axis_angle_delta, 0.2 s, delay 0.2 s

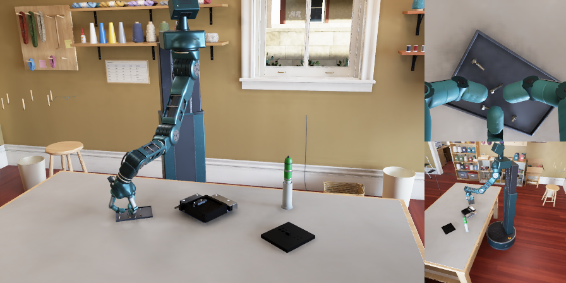R 423 -343 780, -16 10 -98, 3 99 10, 21, tips 0 -19 136, 16 9 136, -16 9 136. Base. Camera 1950 -385 1548, -92 25 -30, 27 96 -3

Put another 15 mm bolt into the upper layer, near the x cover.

position: 0.0 0.0 -0.9; rotation: -0.09 0.00 -1.00 3.8; gripper: 1.1; thumb: 0.0 0.5 -0.1; index: -0.5 -0.3 -0.2; middle: 0.6 -0.3 -0.2
base: 0.0 0.0 0.0
